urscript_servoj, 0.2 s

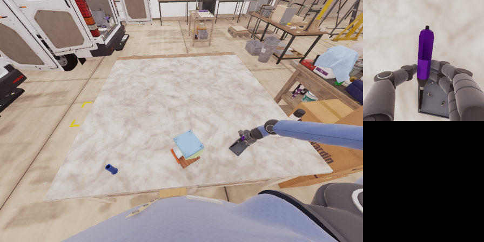R joints 58 74 -100 108 -33 -38 -102, 619 -568 58, 39 -16 -91, -82 -52 -26, 24, tips 0 -23 176, 15 23 177, -15 22 178. Torso joints 903. Base. Head -4 51. Camera 130 -16 953, 62 -4 -78, -7 -100 -1
servoj([1.0130, 1.2924, -1.7469, 1.8855, -0.5738, -0.6601, -1.7747])
rq_move(216)
set_thumb([0.000, -0.023, 0.176])
set_index([0.015, 0.023, 0.177])
set_middle([-0.015, 0.022, 0.178])
set_torso([0.903])
set_base([0.000, 0.000, 0.0000])
set_head([-0.0657, 0.8956])

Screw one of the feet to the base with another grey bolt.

servoj([1.0649, 1.2128, -1.7346, 1.8436, -0.8503, -0.6733, -1.5849])
rq_move(240)
set_thumb([0.000, 0.005, 0.164])
set_index([0.015, -0.001, 0.167])
set_middle([-0.015, -0.002, 0.169])
set_torso([0.906])
set_base([0.000, 0.000, 0.0004])
